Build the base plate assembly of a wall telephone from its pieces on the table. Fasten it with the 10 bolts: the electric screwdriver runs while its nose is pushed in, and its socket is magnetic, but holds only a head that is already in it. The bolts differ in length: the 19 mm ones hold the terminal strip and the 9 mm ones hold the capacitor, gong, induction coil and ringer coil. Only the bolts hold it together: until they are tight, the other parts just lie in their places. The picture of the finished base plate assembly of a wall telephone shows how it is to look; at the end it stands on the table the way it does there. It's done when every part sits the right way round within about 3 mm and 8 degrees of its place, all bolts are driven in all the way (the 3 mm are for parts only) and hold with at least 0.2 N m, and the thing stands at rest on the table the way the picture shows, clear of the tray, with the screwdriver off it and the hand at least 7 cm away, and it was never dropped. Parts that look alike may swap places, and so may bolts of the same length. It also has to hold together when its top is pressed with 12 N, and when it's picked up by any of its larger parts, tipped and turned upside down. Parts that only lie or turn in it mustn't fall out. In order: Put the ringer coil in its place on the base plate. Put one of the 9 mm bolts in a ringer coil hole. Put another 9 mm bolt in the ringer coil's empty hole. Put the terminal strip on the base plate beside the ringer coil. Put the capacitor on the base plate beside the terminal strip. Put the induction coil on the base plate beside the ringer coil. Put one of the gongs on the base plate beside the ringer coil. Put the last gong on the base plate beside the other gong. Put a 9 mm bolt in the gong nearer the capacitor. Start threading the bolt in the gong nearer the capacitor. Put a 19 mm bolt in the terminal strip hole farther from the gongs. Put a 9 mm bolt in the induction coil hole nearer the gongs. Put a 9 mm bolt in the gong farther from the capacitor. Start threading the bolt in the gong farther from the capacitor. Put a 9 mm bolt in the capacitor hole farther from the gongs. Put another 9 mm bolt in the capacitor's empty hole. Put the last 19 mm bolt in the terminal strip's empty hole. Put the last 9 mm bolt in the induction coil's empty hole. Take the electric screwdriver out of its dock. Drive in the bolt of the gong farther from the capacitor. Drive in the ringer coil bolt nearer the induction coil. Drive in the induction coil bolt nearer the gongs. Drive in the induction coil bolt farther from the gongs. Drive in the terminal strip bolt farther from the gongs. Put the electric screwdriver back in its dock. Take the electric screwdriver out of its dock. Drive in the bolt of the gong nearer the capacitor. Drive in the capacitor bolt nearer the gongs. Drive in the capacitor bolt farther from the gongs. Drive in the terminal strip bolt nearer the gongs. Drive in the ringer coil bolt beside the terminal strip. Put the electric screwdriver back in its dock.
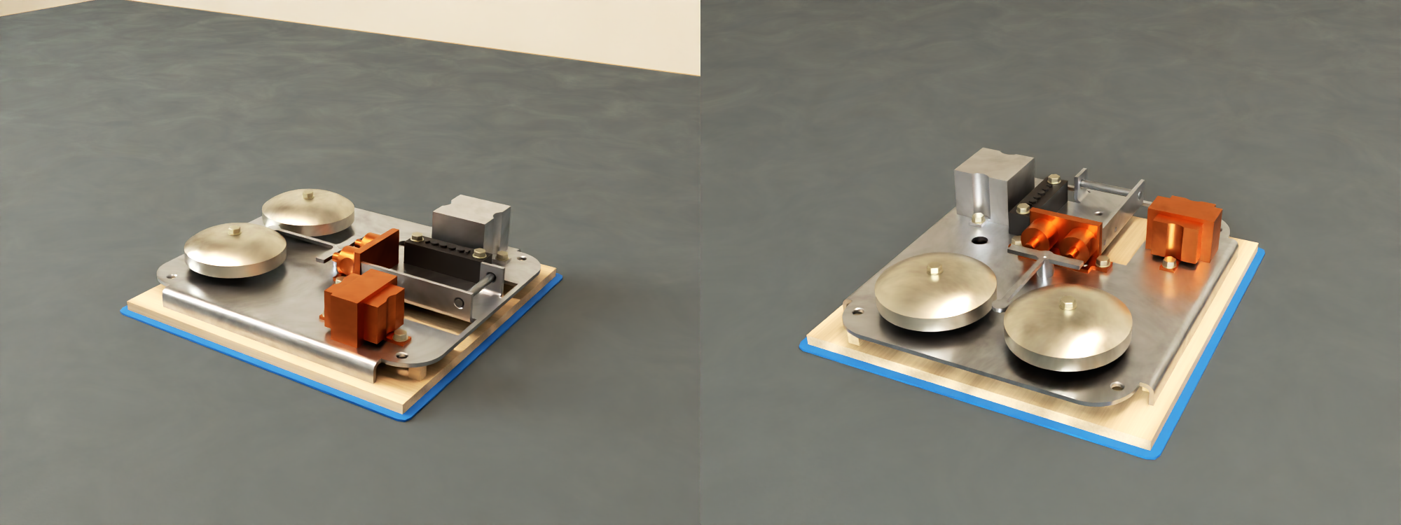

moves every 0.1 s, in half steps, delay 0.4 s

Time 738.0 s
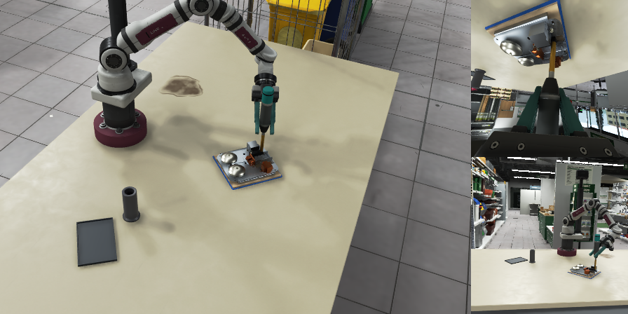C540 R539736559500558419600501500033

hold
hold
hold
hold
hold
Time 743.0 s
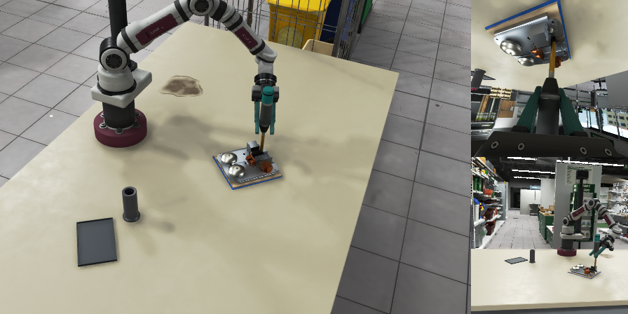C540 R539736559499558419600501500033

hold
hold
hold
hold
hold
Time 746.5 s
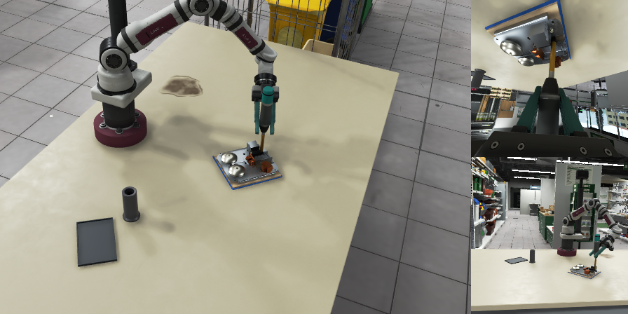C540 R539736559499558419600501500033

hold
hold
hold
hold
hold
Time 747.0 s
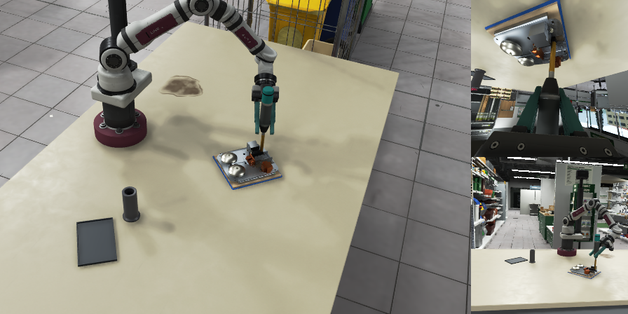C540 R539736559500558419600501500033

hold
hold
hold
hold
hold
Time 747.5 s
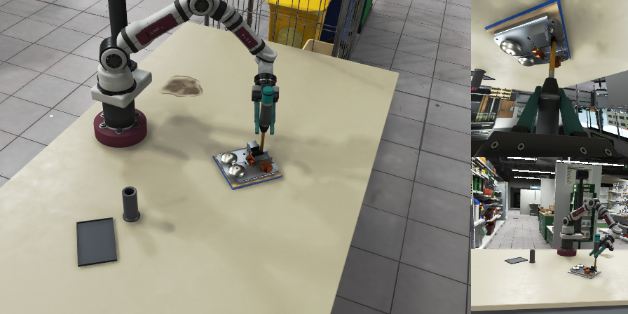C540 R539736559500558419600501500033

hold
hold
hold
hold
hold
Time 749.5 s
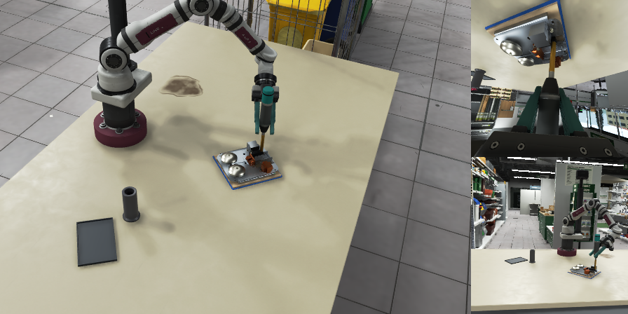C540 R539736559499558419600501500033

hold
hold
hold
hold
hold
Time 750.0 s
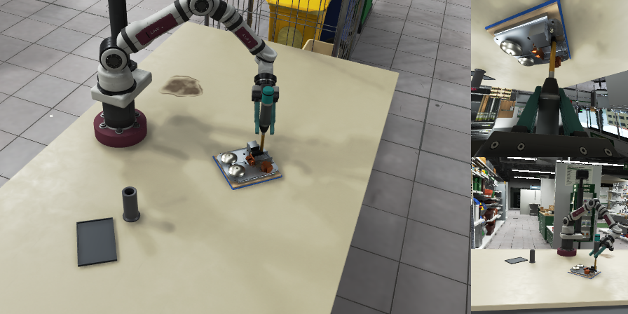C540 R539736559499558419600501500033

hold
hold
hold
R500500500
R500504500
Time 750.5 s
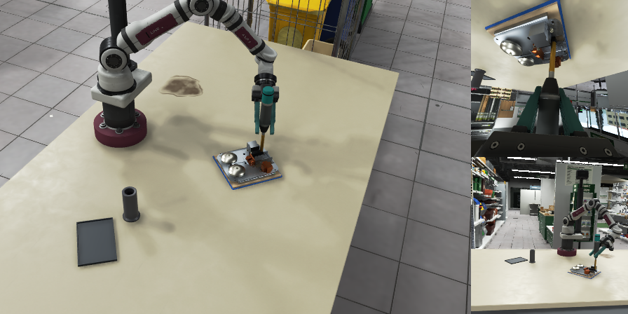C540 R539736559499558419600501500033

R498506501
R498508501
R500510500
R500510500
R499508498
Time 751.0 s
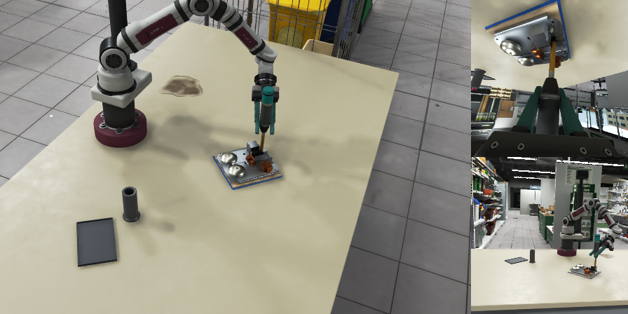C540 R539736559499558419600501500033

R499508498
R499508498
hold
hold
hold
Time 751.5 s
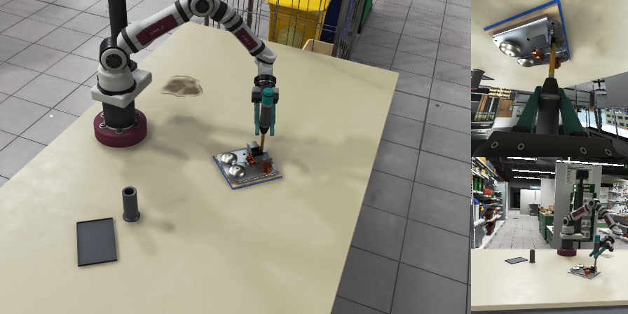C540 R539738559500558419600501500033

hold
hold
hold
hold
hold
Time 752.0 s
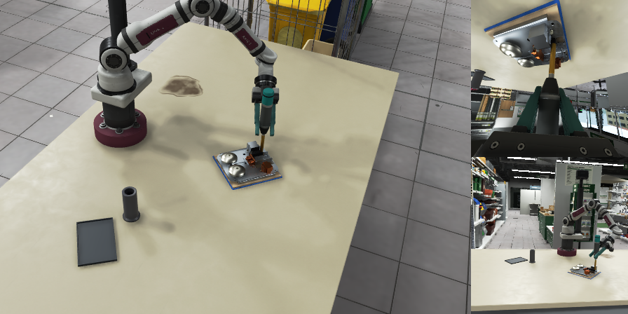C540 R539738559499558419600501500033

hold
hold
R499502498
R498464496
R500428496
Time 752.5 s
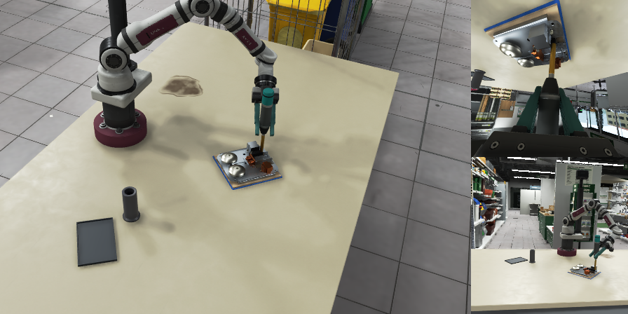C540 R539738559499558419600501500033

R501460497
R499520503
R497532503
hold
R499496503
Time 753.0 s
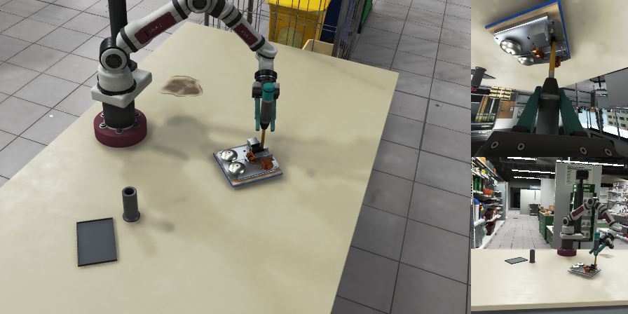C540 R539733559500559419600500500033

hold
R500494500
hold
hold
hold
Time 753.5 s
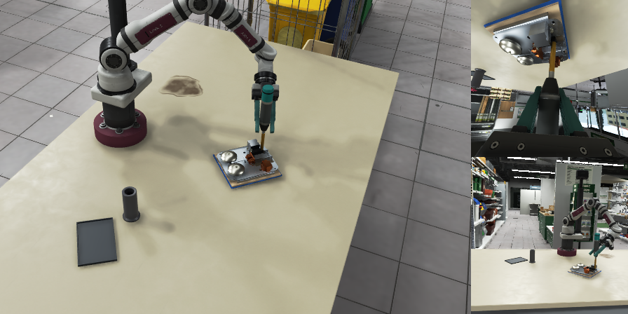C540 R539735559500559419600500500033

hold
hold
hold
hold
hold
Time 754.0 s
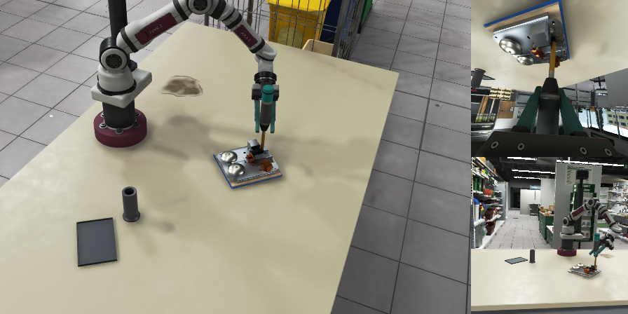C540 R539735559500559419600500500033

hold
hold
hold
hold
hold
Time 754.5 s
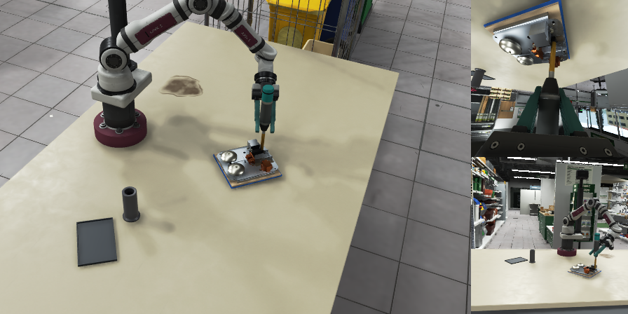C540 R539735559500559419600500500033

hold
hold
hold
hold
hold
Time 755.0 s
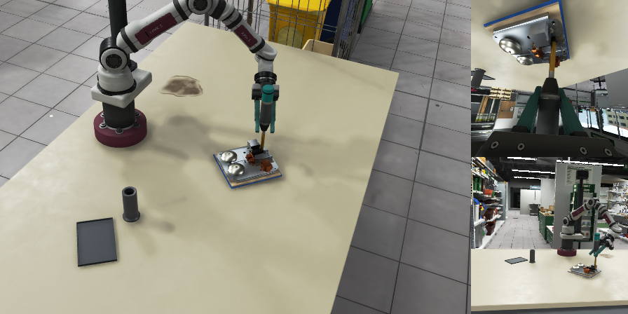C540 R539735559500559419600500500033

hold
hold
hold
hold
hold
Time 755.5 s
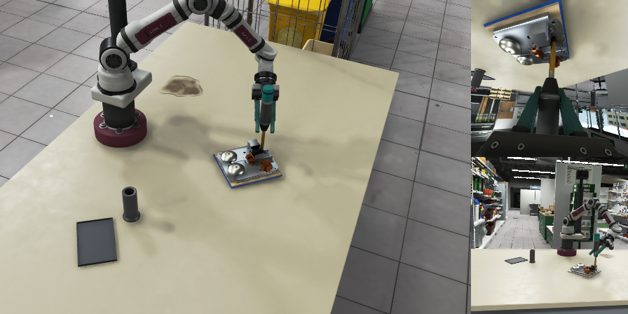C540 R539735559500559419600500500033

hold
hold
hold
hold
hold
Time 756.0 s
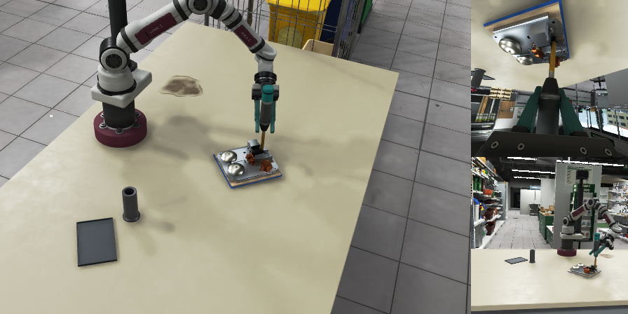C540 R539735559500559419600500500033

hold
hold
hold
hold
hold
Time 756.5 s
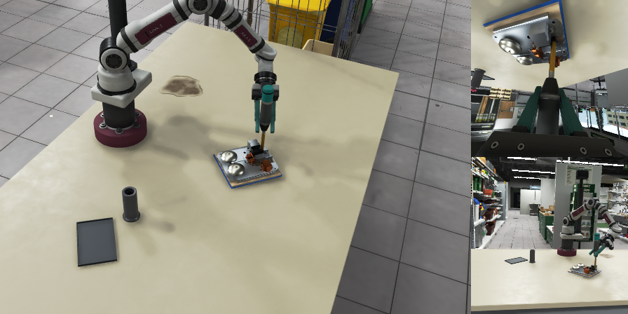C540 R539735559500559419600500500033

hold
hold
hold
hold
hold
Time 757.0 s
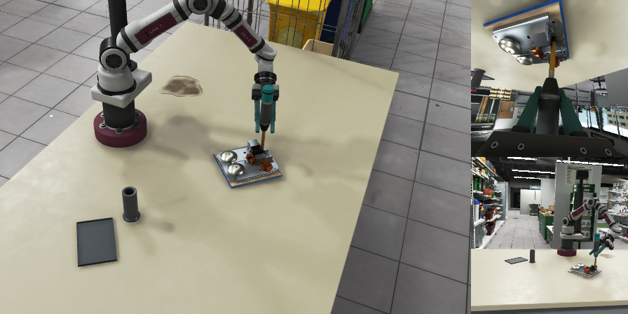C540 R539735559500559419600499500033

hold
hold
hold
hold
hold
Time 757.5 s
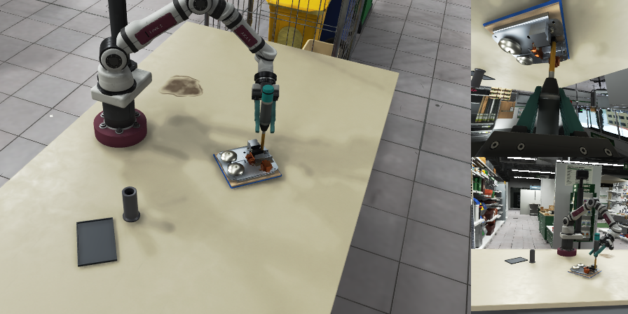C540 R539735559500559419600500500033

hold
hold
hold
hold
hold
